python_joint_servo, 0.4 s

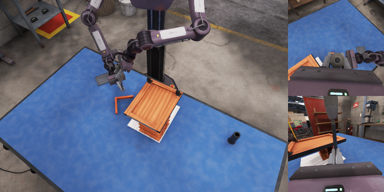R joints 33 33 -105 61 55 16 -111, 524 -98 178, 75 65 -7, 65 -76 0, 2. L joints 62 18 -72 86 -57 -25 77, 538 -104 342, 28 -50 -82, -87 -50 0, 29. Torso joints 939. Base. Camera 1208 247 1186, -54 -16 -83, -23 97 -4
right.servo_j([0.575, 0.578, -1.834, 1.058, 0.957, 0.276, -1.938])
right.gripper.move(0.002)
left.servo_j([1.077, 0.316, -1.260, 1.500, -0.989, -0.429, 1.345])
left.gripper.move(0.029)
torso.move(0.939)
base.move(0.000, 0.000, 0.000)

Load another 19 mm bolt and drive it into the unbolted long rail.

right.servo_j([0.573, 0.583, -1.835, 1.063, 0.960, 0.278, -1.939])
right.gripper.move(0.011)
left.servo_j([1.076, 0.318, -1.259, 1.503, -0.986, -0.428, 1.344])
left.gripper.move(0.000)
